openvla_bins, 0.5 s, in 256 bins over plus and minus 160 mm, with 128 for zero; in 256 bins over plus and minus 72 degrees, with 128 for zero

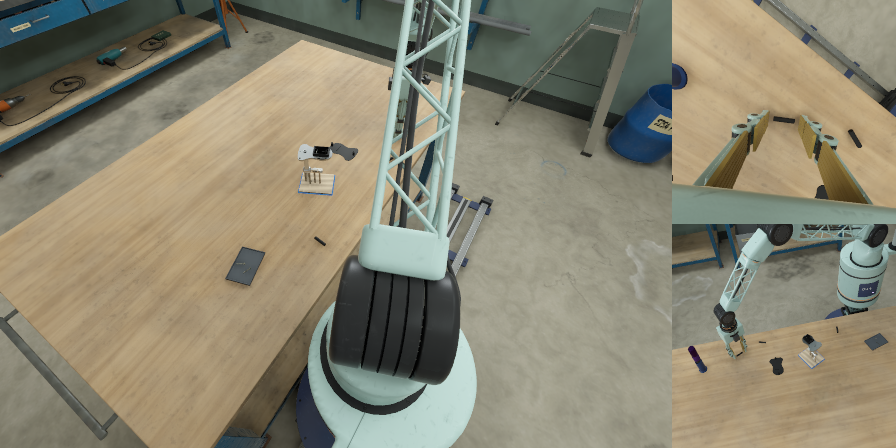R 250 -394 1251, 0 58 82, -10 81 -57, 60. Base. Camera 825, 0 -58 -81

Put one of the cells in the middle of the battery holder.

128 129 128 127 128 128 87 128 128 128
